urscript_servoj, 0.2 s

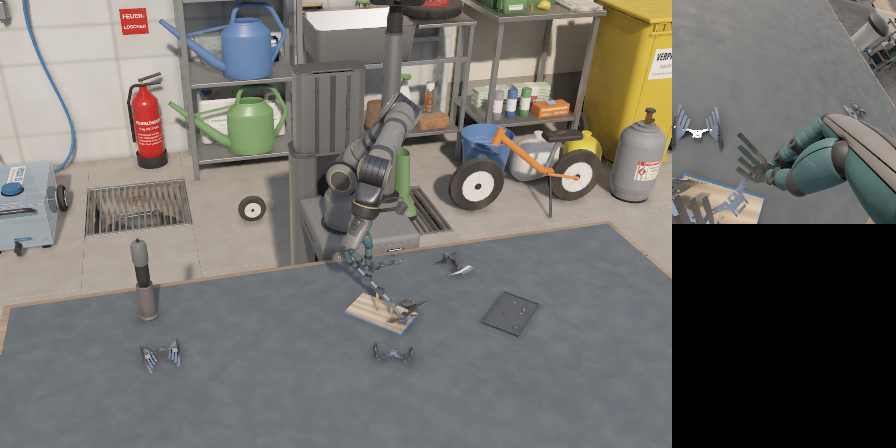R joints -52 34 -82 93 26 66 38, 494 -85 947, -5 32 -95, 38 -87 -31, 0, tips 13 32 105, 18 42 106, 3 43 105. Torso joints 430. Base. Camera 1736 -502 1843, -82 23 -52, 26 96 1
servoj([-0.9023, 0.5966, -1.4310, 1.6155, 0.4600, 1.1454, 0.6576])
rq_move(255)
set_thumb([0.013, 0.032, 0.105])
set_index([0.018, 0.042, 0.106])
set_middle([0.003, 0.043, 0.105])
set_torso([0.430])
set_base([0.000, 0.000, 0.0000])

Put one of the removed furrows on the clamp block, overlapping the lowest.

servoj([-0.9506, 0.5198, -1.4045, 1.6532, 0.4457, 1.0753, 0.5180])
set_thumb([0.014, 0.042, 0.101])
set_index([0.017, 0.038, 0.104])
set_middle([0.004, 0.041, 0.104])
